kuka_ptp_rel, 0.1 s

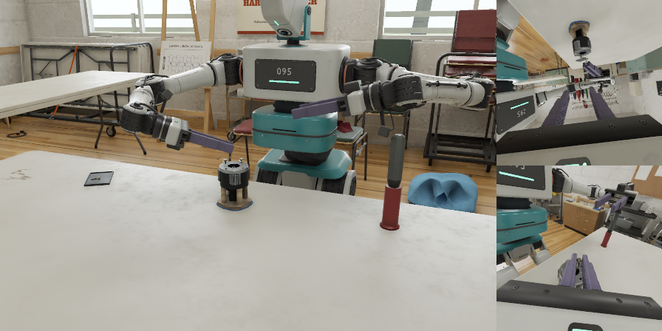R joints 80 32 -84 64 -28 89 -95, 455 -39 169, -50 79 -34, 84 55 4, 13. L joints 75 75 -69 107 157 -63 107, 410 149 274, 0 -97 -26, 100 0 0, 50. Torso joints 255. Base. Camera 1467 507 515, -85 -41 -33, -43 90 -1

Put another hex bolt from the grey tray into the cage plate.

R: PTP_REL {A1 -1.69, A2 -1.85, A3 0.34, A4 -2.07, A5 1.10, A6 0.40, A7 -0.70}
R: GRIP(0.3)
